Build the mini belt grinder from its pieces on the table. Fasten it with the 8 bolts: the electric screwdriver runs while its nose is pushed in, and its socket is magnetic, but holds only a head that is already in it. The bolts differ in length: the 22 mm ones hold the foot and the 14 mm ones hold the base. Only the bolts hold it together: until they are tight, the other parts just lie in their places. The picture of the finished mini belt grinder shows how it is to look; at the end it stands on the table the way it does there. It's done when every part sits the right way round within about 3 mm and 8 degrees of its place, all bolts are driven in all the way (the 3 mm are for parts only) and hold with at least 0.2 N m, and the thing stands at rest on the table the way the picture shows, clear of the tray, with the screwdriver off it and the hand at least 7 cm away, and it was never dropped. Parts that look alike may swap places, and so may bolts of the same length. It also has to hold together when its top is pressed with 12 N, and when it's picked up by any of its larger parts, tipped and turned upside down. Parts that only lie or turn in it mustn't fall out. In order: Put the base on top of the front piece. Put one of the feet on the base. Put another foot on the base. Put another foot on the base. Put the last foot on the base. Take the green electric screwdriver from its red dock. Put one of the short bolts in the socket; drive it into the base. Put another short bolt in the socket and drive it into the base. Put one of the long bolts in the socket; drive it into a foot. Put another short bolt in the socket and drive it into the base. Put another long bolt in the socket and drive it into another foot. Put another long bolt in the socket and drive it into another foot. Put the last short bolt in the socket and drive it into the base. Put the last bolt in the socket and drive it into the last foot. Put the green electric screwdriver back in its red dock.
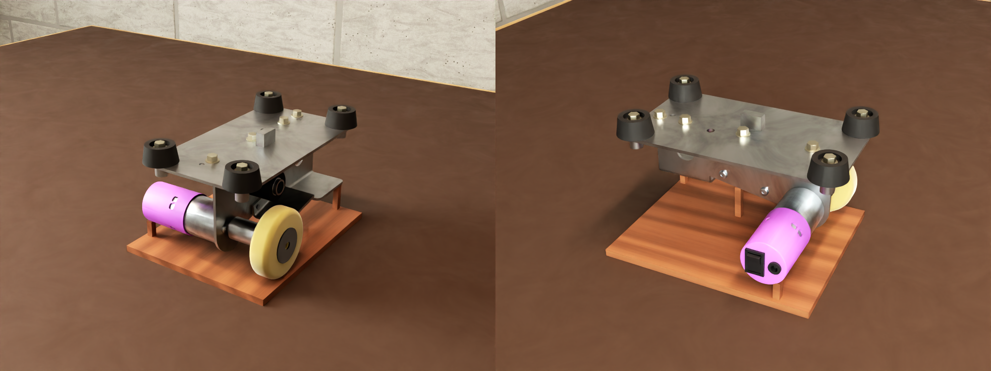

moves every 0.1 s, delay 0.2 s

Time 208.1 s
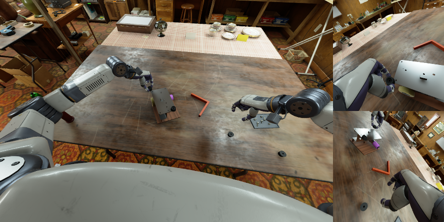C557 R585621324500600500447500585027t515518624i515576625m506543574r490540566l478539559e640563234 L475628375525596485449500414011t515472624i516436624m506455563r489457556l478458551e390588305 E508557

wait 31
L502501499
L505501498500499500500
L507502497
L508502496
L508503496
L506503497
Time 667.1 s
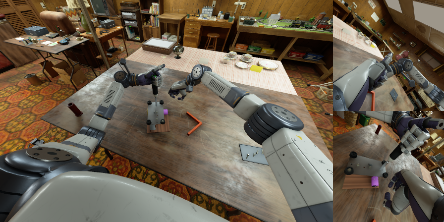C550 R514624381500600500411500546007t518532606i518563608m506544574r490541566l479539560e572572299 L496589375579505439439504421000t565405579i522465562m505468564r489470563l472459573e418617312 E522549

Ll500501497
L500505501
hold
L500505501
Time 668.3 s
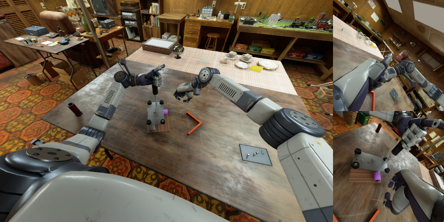C550 R524624376500600501412500548007t518532606i518563608m506544574r490541566l479539560e583573296 L496589375579505439439505421000t565405579i522465562m505469564r489470563l472459573e418617312 E522549

R542500476499503500500 L500505501
R543500476499503500500
R543500477500503500500e536498471
R543500477499503500500
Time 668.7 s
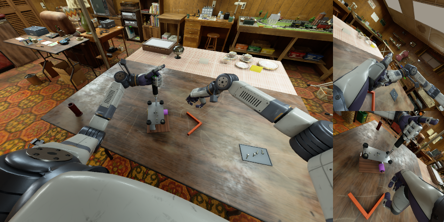C550 R541625366500600501415500552007t518532606i518563608m506544574r490541566l479539560e601574286 L496589375579505439439505421000t565405579i522465562m505469564r489470563l472459573e418617312 E522549

R544500477499503500500
R544501478499503500500
R544503478499503500500e527499468
R543507478500503500500
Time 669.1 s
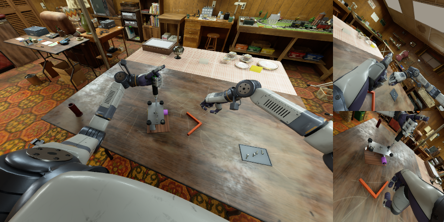C550 R559625356500600501417500556007t518532606i518563608m506544574r490541566l479539560e615574273 L496590375579505440439505421000t565405579i522465562m505469564r489470563l472459573e418617311 E522549

R542512478500503500500
R540518479499502500500 L500505501
R539524479499502500500e513505471
R538526481500503500500
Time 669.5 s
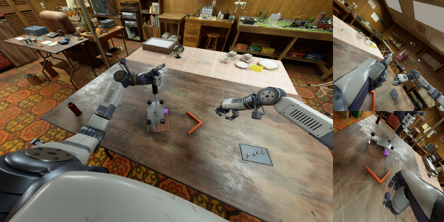C550 R576627346500600501420500559007t518532606i518563608m506544574r490541566l479539560e625574260 L496588375579505440439505421000t565405579i522465562m505469564r489470563l472459573e418616312 E522549

R538525482500503500500
R538524481499503500500
R538523479499503500500
R539524478500503500500
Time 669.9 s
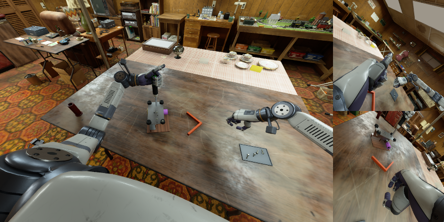C550 R592637338500600501422500562007t518532606i518563608m506544574r490541566l479539560e630577248 L496589375579505440439505421000t565405579i522465562m505469564r489470563l472459573e418617312 E522549

R538524479e505503478
R538524480500502500500
R536524481499503500500
R534522482
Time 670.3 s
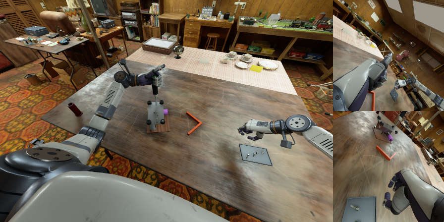C550 R608647329500600501424500565007t518532606i518563608m506544574r490541566l479539560e632579238 L496589375579505440439505421000t565405579i522465562m505469564r489470563l472459573e418617312 E522549

R530520484500502500500
R527517486500502500500
R523515489500502500500
R518511492
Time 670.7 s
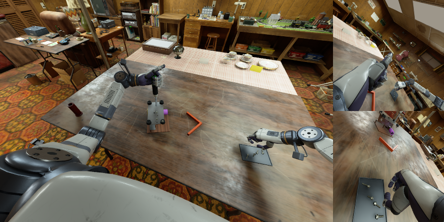C550 R621656321500600500426500568007t518532606i518563608m506544574r490541566l479539560e633582232 L496589375579505439439505421000t565405579i522465562m505469564r489470563l472459573e418617312 E522549

R514509494500501499500
R509505496
hold
hold
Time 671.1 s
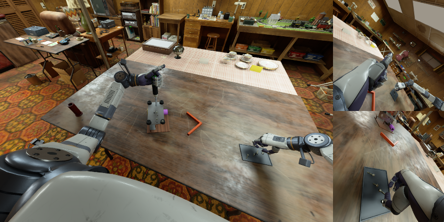C550 R629660317500600500428500569007t518532606i518563608m506544574r490541566l479539560e632583229 L496589375579505439439505421000t565405579i522465562m505469564r489470563l472459573e418617312 E522549

hold
hold
R500501501
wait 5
R498503501500502500500
R495508500499503500500e501498499
R495511499499503500500
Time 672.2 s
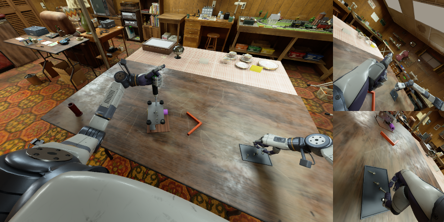C550 R629660317500600500428500569007t518532606i518563608m506544574r490541566l479539560e632584229 L496589375579505439439505421000t565405579i522465562m505469564r489470563l472459573e418617312 E522549

R496510499
R498509499
R499508501
R500506501
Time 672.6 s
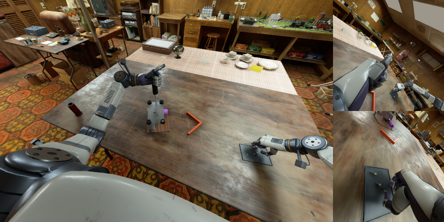C550 R627663317500600500430500572007t518532606i518563608m506544574r490541566l479539560e632583229 L496589375579505439439505421000t565405579i522465562m505469564r489470563l472459573e418617312 E522549

R500505501
R500504500
R500505500
hold
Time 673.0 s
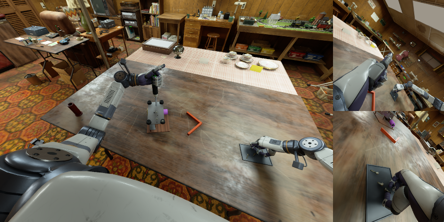C550 R627666317500600500430500572007t518532606i518563608m506544574r490541566l479539560e632585229 L496589375579505439439505421000t565405579i522465562m505469564r489470563l472459573e418617312 E522549

hold
Rt500502500i500498500
Rt500502499
Rt500504499i500496499m500500498r500500498l500500498
R500502501t501506498i501495498m500500497r500500497l501500497
Ri501495498m500500497
